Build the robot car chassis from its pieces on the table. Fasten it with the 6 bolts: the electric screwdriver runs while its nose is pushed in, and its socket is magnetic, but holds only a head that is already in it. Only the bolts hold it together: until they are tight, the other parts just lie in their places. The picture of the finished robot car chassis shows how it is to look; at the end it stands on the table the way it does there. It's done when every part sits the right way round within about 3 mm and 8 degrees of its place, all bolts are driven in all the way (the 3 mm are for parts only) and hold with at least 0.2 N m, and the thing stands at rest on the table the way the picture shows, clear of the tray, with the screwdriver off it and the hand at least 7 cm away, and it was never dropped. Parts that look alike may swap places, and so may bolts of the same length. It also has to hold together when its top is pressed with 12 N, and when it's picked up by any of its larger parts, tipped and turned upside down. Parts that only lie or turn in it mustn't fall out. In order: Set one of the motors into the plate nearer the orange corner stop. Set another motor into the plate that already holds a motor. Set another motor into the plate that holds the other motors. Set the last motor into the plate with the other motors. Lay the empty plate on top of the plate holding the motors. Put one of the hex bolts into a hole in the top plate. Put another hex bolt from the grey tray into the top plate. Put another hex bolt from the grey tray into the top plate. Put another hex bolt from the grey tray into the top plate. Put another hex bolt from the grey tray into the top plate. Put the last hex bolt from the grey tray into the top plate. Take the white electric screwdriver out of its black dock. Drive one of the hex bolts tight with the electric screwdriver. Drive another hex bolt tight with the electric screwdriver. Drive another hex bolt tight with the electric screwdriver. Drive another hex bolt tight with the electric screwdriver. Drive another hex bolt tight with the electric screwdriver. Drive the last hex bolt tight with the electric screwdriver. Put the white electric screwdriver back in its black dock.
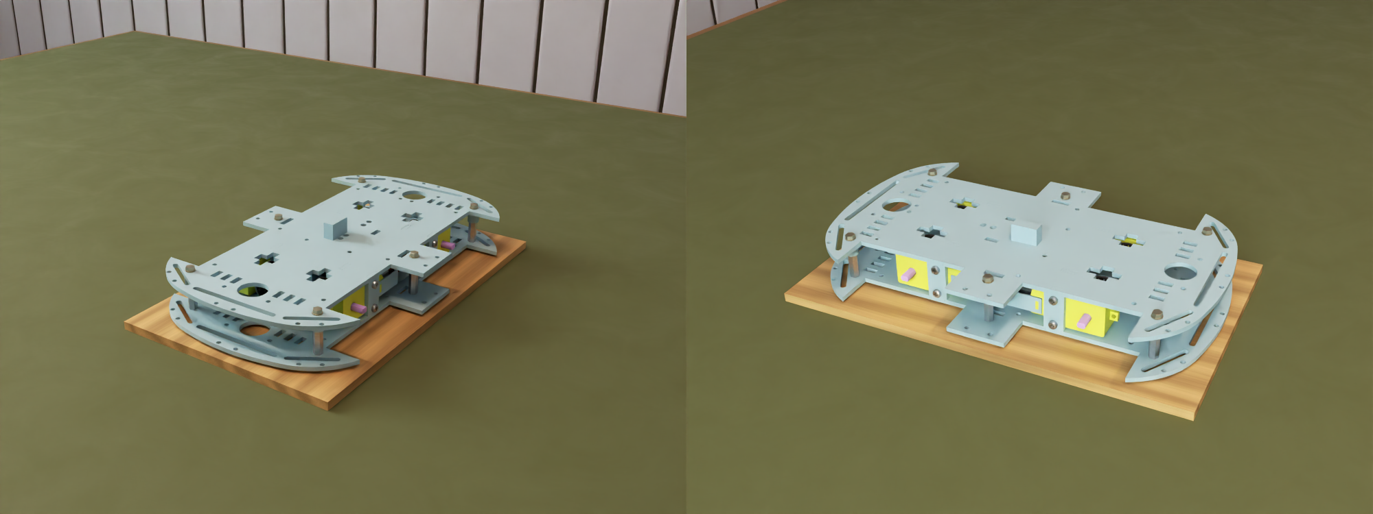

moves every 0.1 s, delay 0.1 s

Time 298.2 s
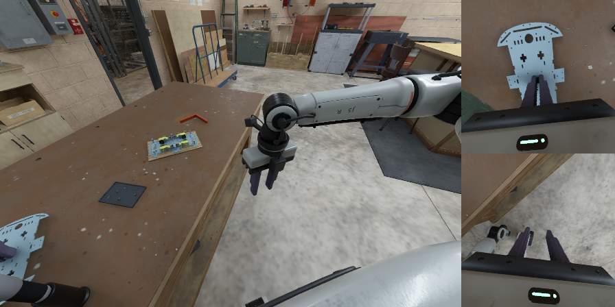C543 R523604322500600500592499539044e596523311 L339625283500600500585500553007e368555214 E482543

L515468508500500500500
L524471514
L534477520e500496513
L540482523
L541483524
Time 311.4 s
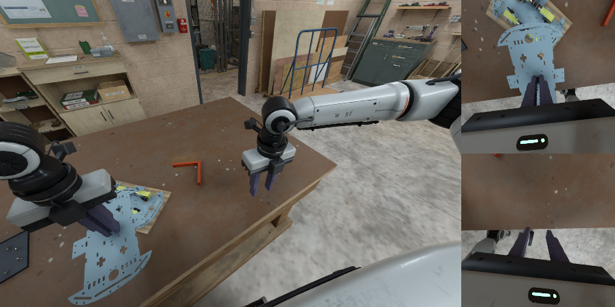C543 R523606322500600500592500539044e596525312 L425601290500600500585500553007e373549239 E482543

L500500500
L500500500500501500500
hold
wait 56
L499500502500499500500
L495503509500495500500
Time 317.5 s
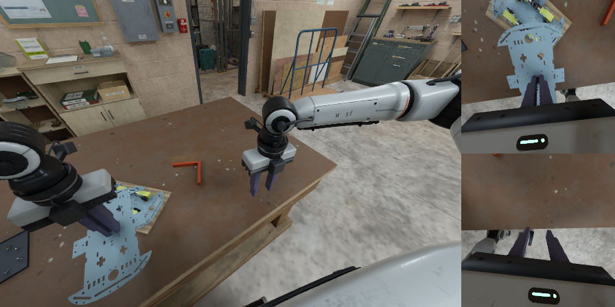C543 R523606322500600500592500539044e597525312 L425601290500600500585500553007e373549239 E482543

L489507518500490500500
L484510527500485500500
L480513533500482500500
L478514537501480501500
L477513538501478501500
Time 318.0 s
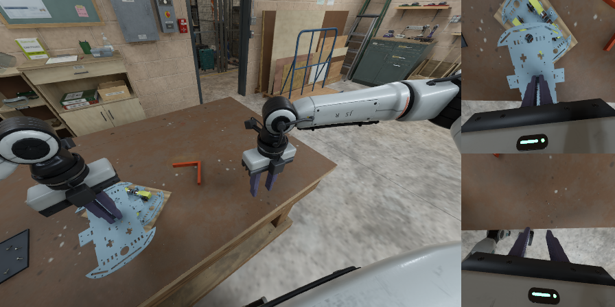C543 R523606322501600500592500539044e597525312 L417606303500600499569501572007e376552244 E482543

L476513538501478500500
L476514537501479500500
L477514536501480501500
L480514533501482501500
L485514524502486501500e510500513
